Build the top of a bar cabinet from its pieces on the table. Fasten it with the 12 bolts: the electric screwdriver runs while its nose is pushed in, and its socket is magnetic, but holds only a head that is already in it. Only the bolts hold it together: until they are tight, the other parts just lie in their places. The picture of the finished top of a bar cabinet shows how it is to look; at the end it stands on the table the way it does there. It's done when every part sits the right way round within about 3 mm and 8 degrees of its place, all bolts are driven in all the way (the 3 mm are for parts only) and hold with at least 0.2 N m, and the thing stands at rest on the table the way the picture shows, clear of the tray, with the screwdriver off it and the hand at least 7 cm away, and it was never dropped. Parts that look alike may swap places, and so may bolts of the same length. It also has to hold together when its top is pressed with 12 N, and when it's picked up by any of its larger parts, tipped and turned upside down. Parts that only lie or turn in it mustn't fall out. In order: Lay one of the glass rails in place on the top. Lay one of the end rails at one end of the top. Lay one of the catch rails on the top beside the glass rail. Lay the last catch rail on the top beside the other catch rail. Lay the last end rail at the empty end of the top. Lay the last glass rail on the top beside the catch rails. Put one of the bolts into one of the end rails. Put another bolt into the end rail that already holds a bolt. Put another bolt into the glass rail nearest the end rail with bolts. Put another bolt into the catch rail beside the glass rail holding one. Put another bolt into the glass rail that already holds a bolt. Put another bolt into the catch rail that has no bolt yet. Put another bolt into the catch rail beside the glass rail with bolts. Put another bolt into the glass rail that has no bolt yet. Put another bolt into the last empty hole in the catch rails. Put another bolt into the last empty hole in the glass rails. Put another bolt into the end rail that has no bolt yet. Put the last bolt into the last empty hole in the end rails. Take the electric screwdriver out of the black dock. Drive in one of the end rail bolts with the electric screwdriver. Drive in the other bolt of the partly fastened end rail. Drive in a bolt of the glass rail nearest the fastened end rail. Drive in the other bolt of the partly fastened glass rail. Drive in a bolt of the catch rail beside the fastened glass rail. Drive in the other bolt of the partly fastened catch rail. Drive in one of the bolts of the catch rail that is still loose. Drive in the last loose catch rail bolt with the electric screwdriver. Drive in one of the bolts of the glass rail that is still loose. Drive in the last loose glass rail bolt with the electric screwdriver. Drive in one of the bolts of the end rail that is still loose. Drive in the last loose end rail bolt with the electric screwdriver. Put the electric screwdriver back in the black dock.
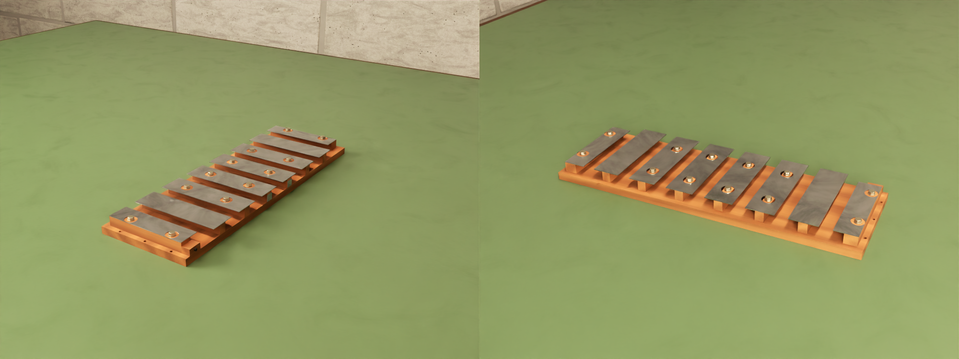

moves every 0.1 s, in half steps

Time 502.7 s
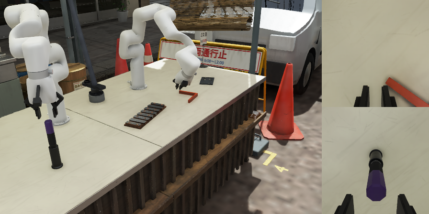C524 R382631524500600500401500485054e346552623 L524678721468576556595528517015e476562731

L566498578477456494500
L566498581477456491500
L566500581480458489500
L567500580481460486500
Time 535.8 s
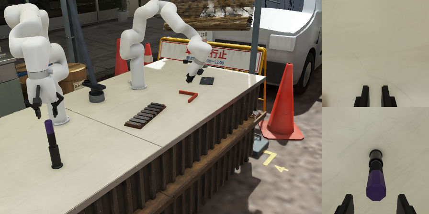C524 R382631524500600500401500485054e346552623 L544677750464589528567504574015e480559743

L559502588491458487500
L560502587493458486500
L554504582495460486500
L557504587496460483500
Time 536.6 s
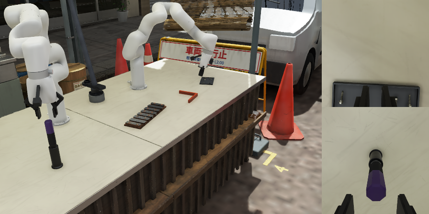C524 R382631524500600500401500485054e346552623 L568678787475597503515500599015e497567749

L523530540500482493500
L511528516499492496500
L503522505501498497500
hold
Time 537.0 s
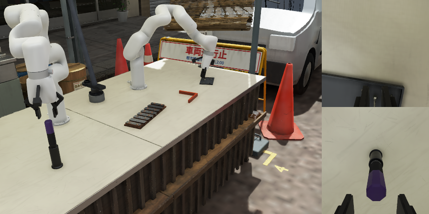C524 R382631524500600500401500485054e346552623 L571684792478598501506500600015e502571750

hold
hold
L500500500
hold
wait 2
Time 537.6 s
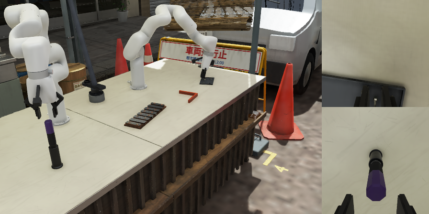C524 R382631524500600500401500485054e346552623 L571684792478598502507500600015e502571750

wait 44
L500504500500504500500
L503512501500510500500
L503516501500510500500
L502514499
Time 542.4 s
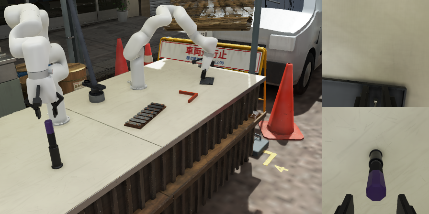C524 R382631524500600500401500485054e346552623 L571686792478598503512500599015e503572750

L500508500
L497508499
L497508499
hold
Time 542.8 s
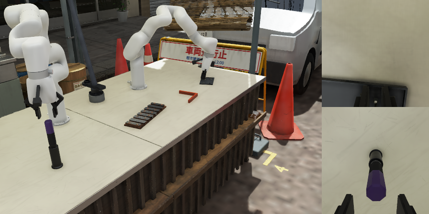C524 R382631524500600500401500485054e346552623 L572687792479598502512500599015e503572750

L497508499501500502485
hold
hold
L498506501500500500500
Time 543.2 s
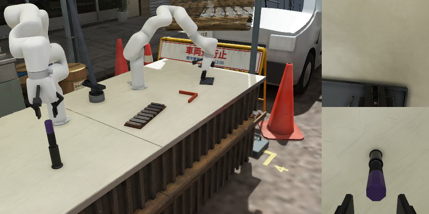C524 R382631524500600500401500485054e346552623 L572687792478598503512500599007e503572750

L498504501
hold
hold
hold
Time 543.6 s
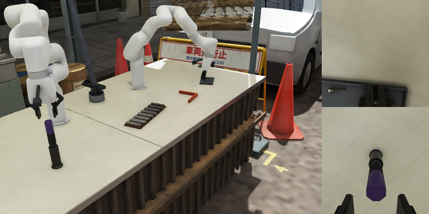C524 R382631524500600500401500485054e346552623 L572687792479598503513500599006e503572750

hold
hold
hold
hold
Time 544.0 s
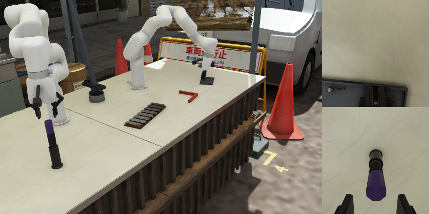C524 R382631524500600500401500485054e346552623 L572687792479598503513500599006e503572750

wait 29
L497504499501500502514
L497504499501500502509
hold
hold
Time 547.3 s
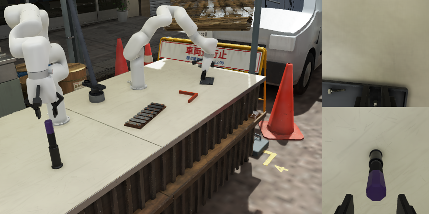C524 R382631524500600500401500485054e346552623 L571687792478598503513500599016e503572750

hold
hold
L500498500
L500478500
L498462501
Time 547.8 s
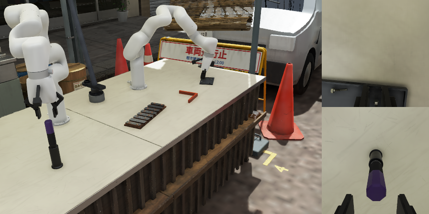C524 R382631524500600500401500485054e346552623 L571685792478598503513500599015e503571750

L501476502
L497508499
L497516499
hold
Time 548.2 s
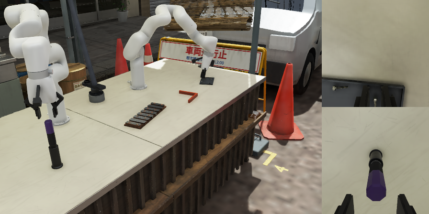C524 R382631524500600500401500485054e346552623 L571684793478598503512500599015e502571750

L500500500
hold
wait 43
L502506499
L503512501
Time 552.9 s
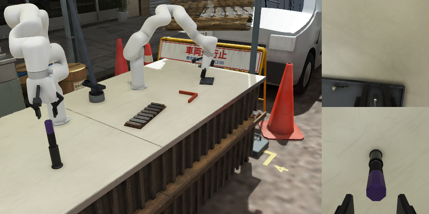C524 R382631524500600500401500485054e346552623 L571685793478598503513500599015e502571750

L502514499500498500500
L500510500
L500508500
L498506501
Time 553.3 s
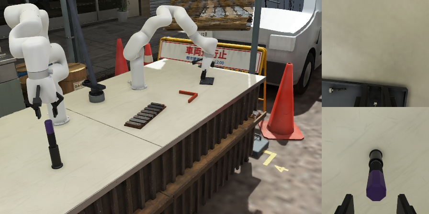C524 R382631524500600500401500485054e346552623 L571687792478598503512500599015e503572750

hold
L500502500
L500502500500500500485
hold
hold
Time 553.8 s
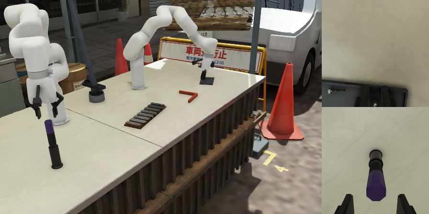C524 R382631524500600500401500485054e346552623 L571687792478598503512500599011e503572750

L498502501500500500500
hold
hold
hold
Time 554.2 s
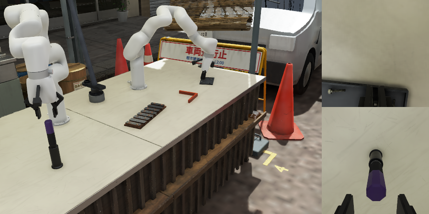C524 R382631524500600500401500485054e346552623 L571688792478598503512500599006e503572750

hold
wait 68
L500498500
L500482500
L498460497500502500500
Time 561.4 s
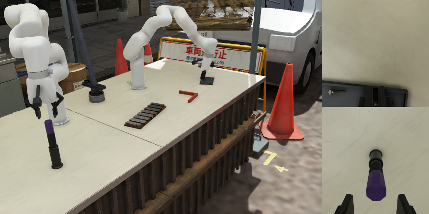C524 R382631524500600500401500485054e346552623 L571687792478598503512500599006e503571750

L491454487499506503500
L477466470497514509500
L460480450497522517500
L451486432496530519500
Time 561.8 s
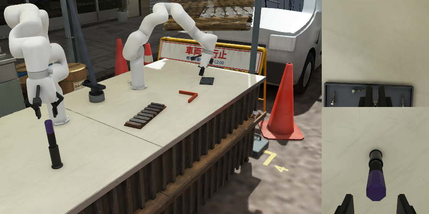C524 R382631524500600500401500485054e346552623 L566678786473596504521502598006e497567749

L440496420497536524500
L438496417500538524500
L437498415504540527500e473488482
L436500418505540525500
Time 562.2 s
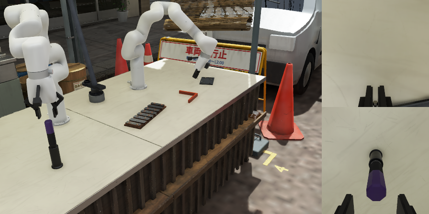C524 R382631524500600500401500485054e346552623 L553678769459590513546508588006e490563745

L438498417507540524500
L437496415510542522500
L437496415512542518500
L438498417512544518500
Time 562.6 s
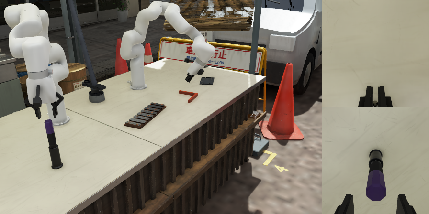C524 R382631524500600500401500485054e346552623 L539677751453582533570512571006e484561740

L438498421515544519500
L440498420517544515500
L439498418520546511500
L439496418520548508500
